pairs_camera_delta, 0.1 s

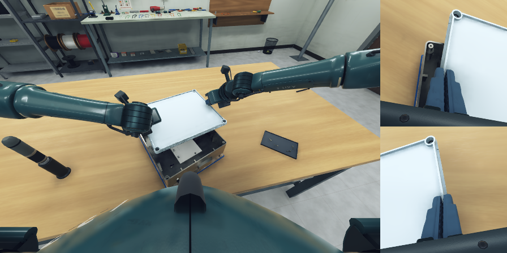R 84 -111 609, -37 7 93, 88 -29 38, 2. L -174 -12 517, -25 4 97, 88 -41 25, 2. Base. Head 0 48. Camera 530, 0 -67 -74

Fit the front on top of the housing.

R: position x=+1 y=-1 z=-1 rotation rx=+0.1 ry=+0.0 rz=+0.2 grip=-2 | L: position x=-1 y=+0 z=-1 rotation rx=+0.1 ry=+0.0 rz=-0.2 grip=-2 | base forward=+4 left=-10 turn_left=+1.3
